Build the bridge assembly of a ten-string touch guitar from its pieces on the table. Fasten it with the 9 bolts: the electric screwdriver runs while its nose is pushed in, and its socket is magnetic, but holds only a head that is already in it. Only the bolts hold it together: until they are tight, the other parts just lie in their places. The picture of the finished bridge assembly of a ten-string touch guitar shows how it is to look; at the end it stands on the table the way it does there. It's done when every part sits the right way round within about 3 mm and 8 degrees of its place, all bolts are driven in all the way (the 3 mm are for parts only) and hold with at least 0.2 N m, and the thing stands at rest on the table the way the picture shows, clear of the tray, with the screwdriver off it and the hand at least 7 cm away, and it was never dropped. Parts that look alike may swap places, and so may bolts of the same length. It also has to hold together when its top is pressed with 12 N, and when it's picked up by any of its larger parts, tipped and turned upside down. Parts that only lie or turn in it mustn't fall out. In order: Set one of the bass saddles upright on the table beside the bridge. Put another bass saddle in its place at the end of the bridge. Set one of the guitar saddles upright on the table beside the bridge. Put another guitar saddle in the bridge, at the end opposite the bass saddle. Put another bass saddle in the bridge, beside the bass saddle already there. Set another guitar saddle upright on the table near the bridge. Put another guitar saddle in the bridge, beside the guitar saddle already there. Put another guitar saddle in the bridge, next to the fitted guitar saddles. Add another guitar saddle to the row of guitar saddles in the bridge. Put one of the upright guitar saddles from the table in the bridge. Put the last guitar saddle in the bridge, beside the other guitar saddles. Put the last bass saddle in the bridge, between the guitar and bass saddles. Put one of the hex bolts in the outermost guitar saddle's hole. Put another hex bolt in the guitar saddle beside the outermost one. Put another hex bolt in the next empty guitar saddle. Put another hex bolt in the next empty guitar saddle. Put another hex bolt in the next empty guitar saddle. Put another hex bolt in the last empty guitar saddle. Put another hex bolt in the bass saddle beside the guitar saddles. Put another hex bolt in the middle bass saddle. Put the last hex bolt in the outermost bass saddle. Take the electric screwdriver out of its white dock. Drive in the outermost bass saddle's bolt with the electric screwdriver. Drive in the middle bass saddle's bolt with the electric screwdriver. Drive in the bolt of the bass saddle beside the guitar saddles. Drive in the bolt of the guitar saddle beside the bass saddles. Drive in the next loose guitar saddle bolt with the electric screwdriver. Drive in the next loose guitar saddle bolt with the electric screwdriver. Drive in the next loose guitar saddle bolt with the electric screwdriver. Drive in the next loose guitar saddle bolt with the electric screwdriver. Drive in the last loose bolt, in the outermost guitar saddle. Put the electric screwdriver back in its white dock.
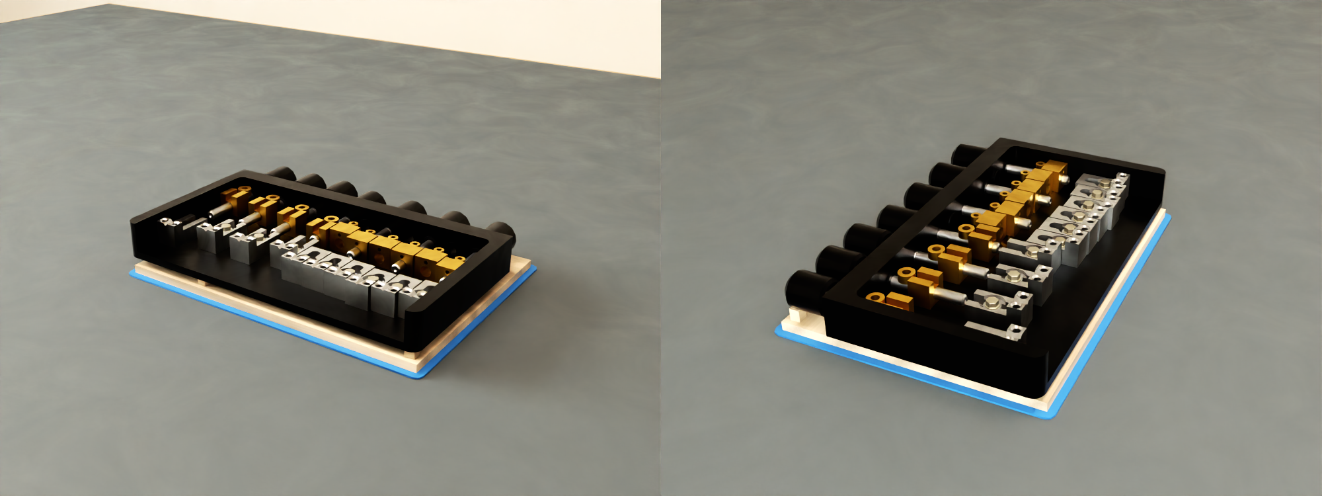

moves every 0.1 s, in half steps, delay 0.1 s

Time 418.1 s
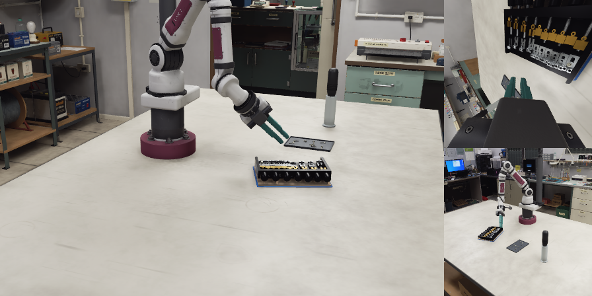C520 R548616594566570527429570494010

R525498528459444498500
R524500530461444497500
R522500530461444497500
R522498530461442497500
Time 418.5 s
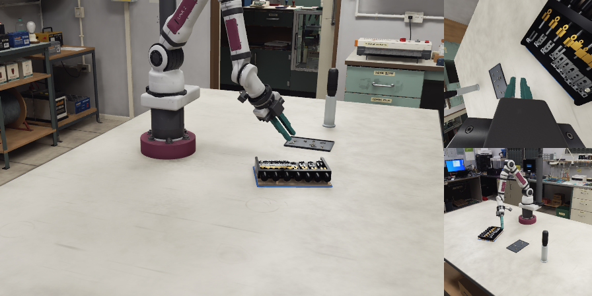C520 R554616600555578530443562445010

R524498530463442497500
R524500532466440496500
R521502534468440496500
R521502534470438497500
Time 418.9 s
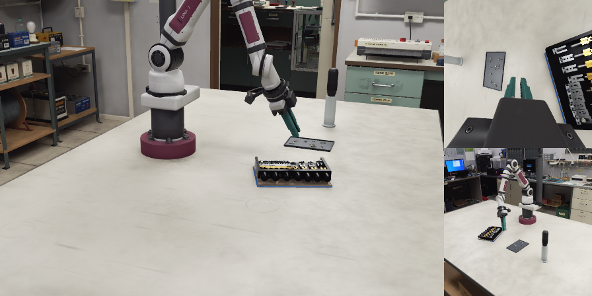C520 R559616607544585530477542412010

R521502535471438498500
R519504535472438496500
R518504537474436496500
R518504537475436499500
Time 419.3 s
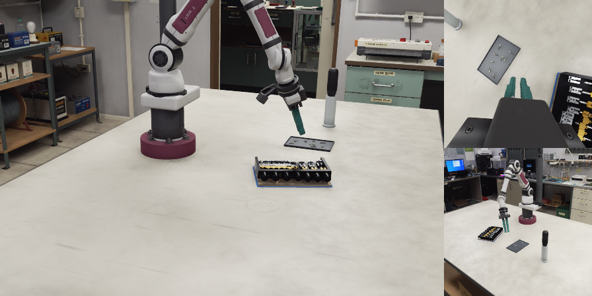C520 R563616614532590528522521405010

R516504536475436499500
R514506536478434497500
R514508536480434498500
R514510538482434499500
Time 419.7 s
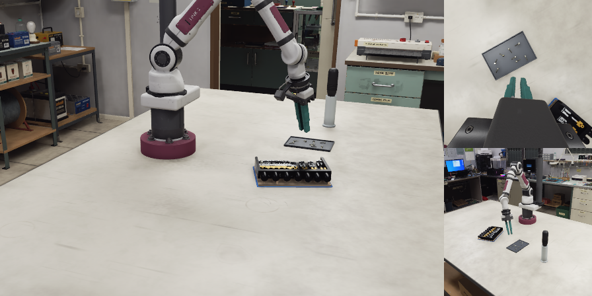C520 R567618622520595524565505424010

R514510538482434499500
R513510539484434499500
R511512539485434502500
R509518538487434502500
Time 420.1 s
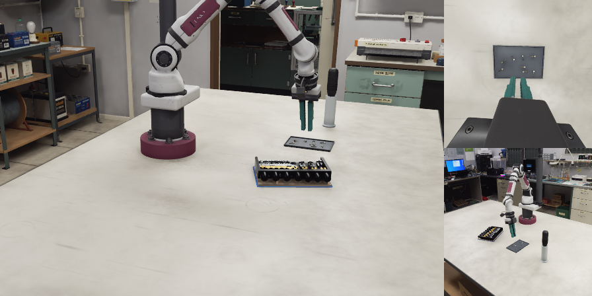C520 R570620631509598518593498465010

R510522536489436501500
R507524533491442502500
R504528528491452502500
R502532521493462502500
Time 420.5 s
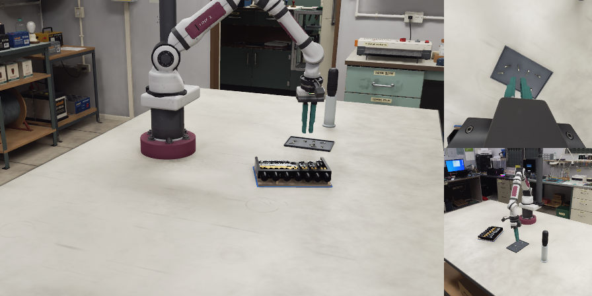C520 R571625638500599511600499510010

R500532515498474501500
R500528508500488500500
R501516504500496500500
hold
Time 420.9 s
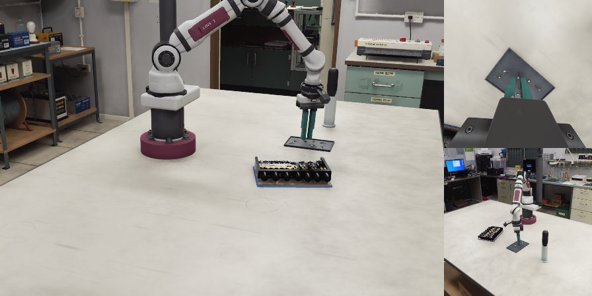C520 R571631641497600508597501526010

hold
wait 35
R500502500
R501508498
R501514498
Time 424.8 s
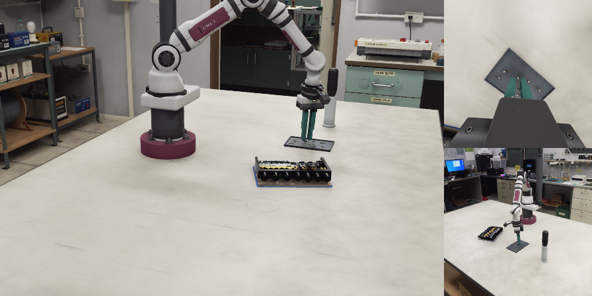C520 R571631641497600508597501526010

R501514498
hold
R500502500
hold
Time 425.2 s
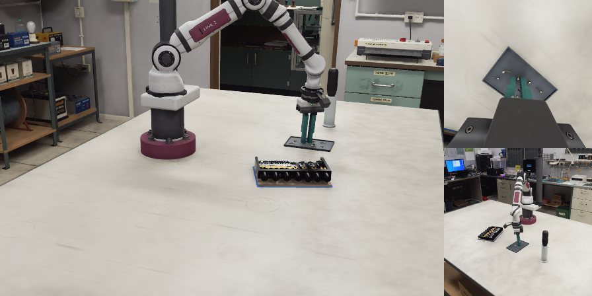C520 R572634641497600508597501526010

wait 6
R500500500500500500490
hold
hold
hold
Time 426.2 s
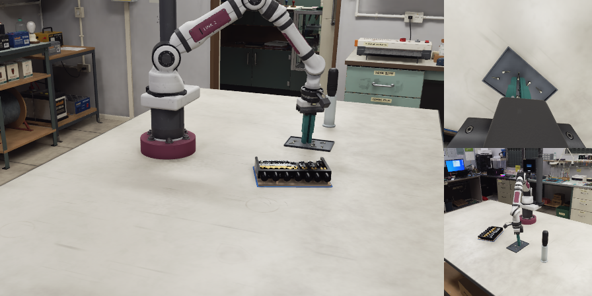C520 R572634641497600508597501526006

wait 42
R500490500
R500472500
R500452492494502498500
R501434477486508498500
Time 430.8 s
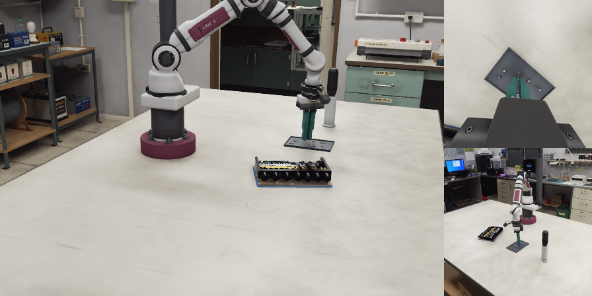C520 R572630641498600508597500526006

R499428456475514499500
R498434430463520499500
R494448410454526501500
R486464400448530501500
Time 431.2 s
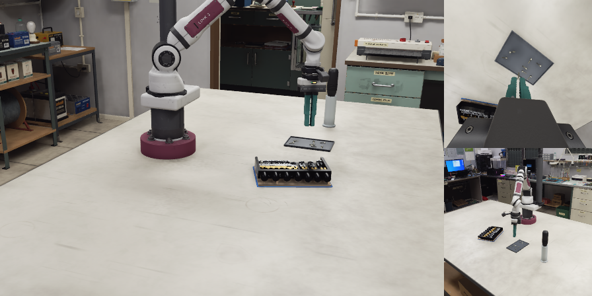C520 R571616629500599488599502514006

R479478397445532502500
R472484398443532504500
R466488398441532507500
R463492401443532510500
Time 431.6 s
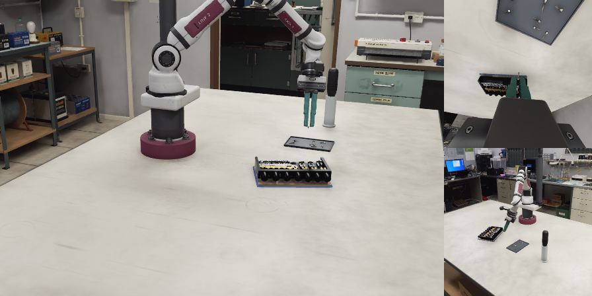C520 R566611608491588453599504489006

R458498404444532512500
R451502406443532514500
R448506411443530516500
R446512417444530519500
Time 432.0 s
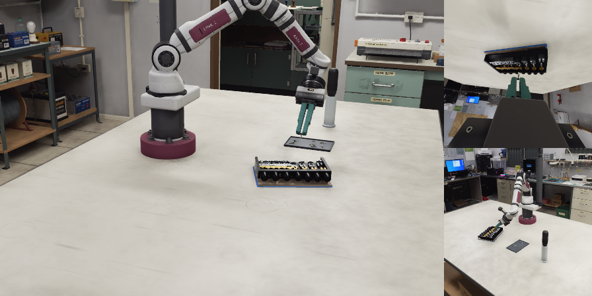C520 R557611588470562428593504464006

R449518428451526518500
R455524441459522517500
R467528457471516514500
R478530475480510511500
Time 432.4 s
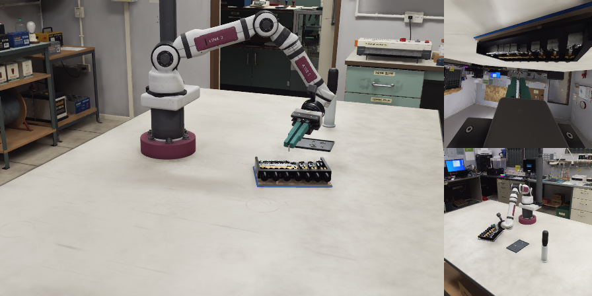C520 R547615573449531420585501447006

R489524488490504505500
hold
R501502498500500500500
hold
